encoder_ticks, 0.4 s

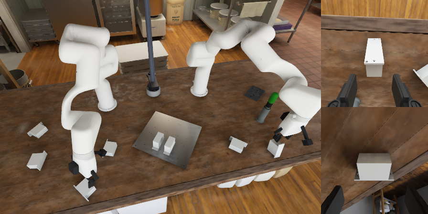R joints 29 21 -36 124 -1 27 -133, 596 -418 858, 20 -23 -95, 76 65 0, 89. L joints 8 33 -35 94 21 59 -31, 613 532 890, 0 0 -100, 4 -100 0, 55. Camera 989 -172 1624, -68 16 -71, 22 98 0
2381,2284,1634,3455,2033,2351,534,89,2140,2425,1652,3121,2289,2724,1696,55

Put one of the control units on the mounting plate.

2367,2306,1649,3456,2047,2328,527,89,2140,2424,1652,3121,2289,2724,1696,55
